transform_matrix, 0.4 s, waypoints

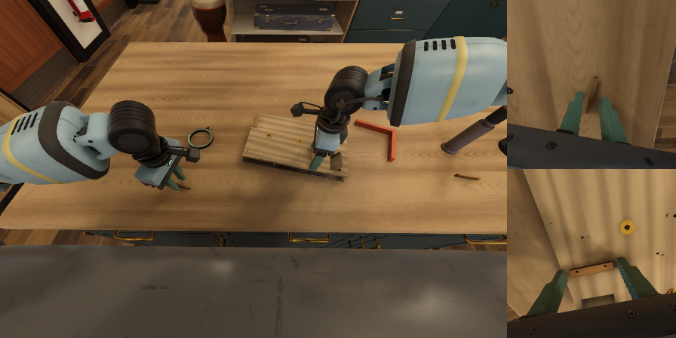R 506 -176 47, -2 0 -100, 97 -23 -2, 72. L 421 214 35, 0 0 -100, -96 27 0, 24. Base. Camera 201 1 474, 51 1 -86, 1 -100 0
right matrix: 0.230 0.973 -0.021 0.506 0.973 -0.230 0.004 -0.176 -0.001 -0.021 -1.000 0.047; gripper: 0.072
left matrix: -0.267 -0.964 0.001 0.421 -0.964 0.267 -0.002 0.214 0.001 -0.001 -1.000 0.035; gripper: 0.024
base: 0.000 0.000 0.000

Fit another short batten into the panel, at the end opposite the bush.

right matrix: 0.231 0.973 -0.023 0.506 0.973 -0.230 0.005 -0.176 0.000 -0.023 -1.000 0.047; gripper: 0.070
left matrix: -0.250 -0.968 0.001 0.420 -0.968 0.250 -0.001 0.210 0.001 -0.001 -1.000 0.017
